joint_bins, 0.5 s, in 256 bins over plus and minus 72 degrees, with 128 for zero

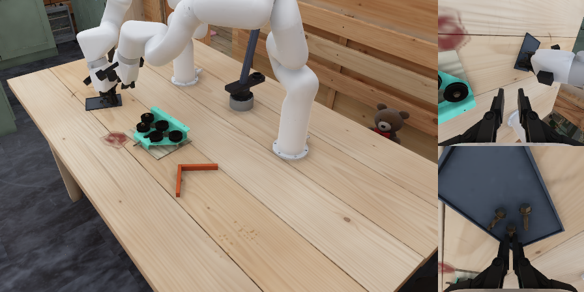R joints 22 8 -27 145 23 38 35, 414 -339 31, -12 19 -97, -86 -50 0, 5. L joints 22 21 31 112 23 26 31, 419 -180 180, 0 -54 -84, 0 -84 54, 23. Camera 890 962 810, -49 -61 -62, -78 62 0

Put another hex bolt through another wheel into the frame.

127 122 127 128 124 133 122 0 129 129 127 126 127 128 129 65
